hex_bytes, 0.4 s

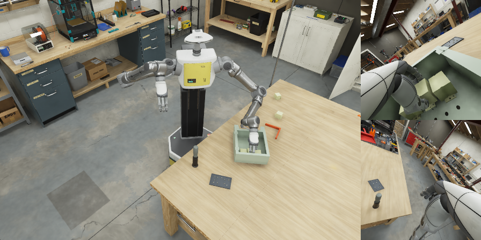R -114 1034 1278, 0 100 0, 9 0 -100, 104, tips 9 -10 133, 25 112 135, 7 113 135, -11 113 131. L 515 1501 1268, -1 97 -26, 8 26 96, 42, tips 14 -21 134, 26 -79 135, 7 -80 135, -11 -47 60. Base. Camera 1554, -1 68 74, 100 1 0

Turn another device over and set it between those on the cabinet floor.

8008008008008008000008008008008008008008008008008008008007FE807824800800800BB87D3800800800800800800800800800800800800800800
